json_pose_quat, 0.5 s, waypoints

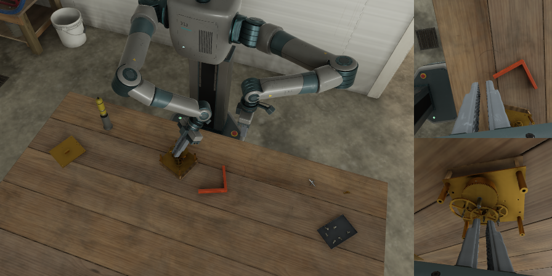R 533 43 93, 44 -34 -83, 65 76 2, 12. L 447 326 282, 0 0 -100, 100 1 0, 12. Base. Camera 1310 424 1468, -54 -16 -82, -32 95 2
{"right": {"position": [0.533, 0.043, 0.093], "rotation": [0.277, 0.332, 0.897, -0.089], "gripper": 0.012}, "left": {"position": [0.447, 0.326, 0.282], "rotation": [0.000, -0.705, -0.709, 0.000], "gripper": 0.012}, "base": [0.000, 0.000, 0.000]}

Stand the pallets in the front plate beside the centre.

{"right": {"position": [0.532, 0.043, 0.123], "rotation": [0.277, 0.333, 0.897, -0.088]}, "left": {"position": [0.448, 0.326, 0.282], "rotation": [-0.003, -0.705, -0.709, 0.003]}, "base": [0.000, 0.000, -0.001]}
